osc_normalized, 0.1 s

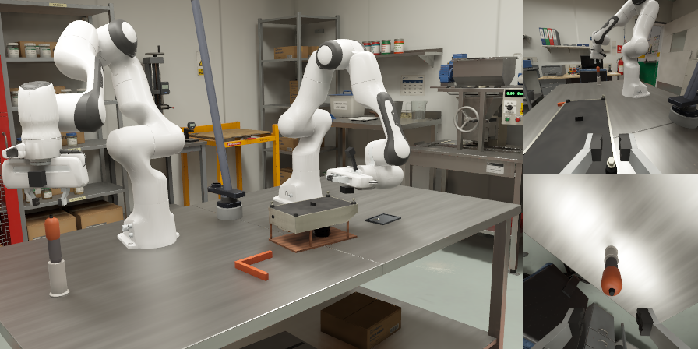R 258 -745 1006, 0 0 -100, 71 71 0, 55. L 373 170 934, -27 -96 9, -96 27 -1, 18. Camera 1541 -1150 1297, -75 64 -19, 65 76 -3

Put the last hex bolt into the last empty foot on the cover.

[0.000, 0.000, 0.000, 0.000, 0.000, 0.000, -0.38, 0.010, 0.027, 0.034, 0.013, -0.122, 0.008, 0.56]
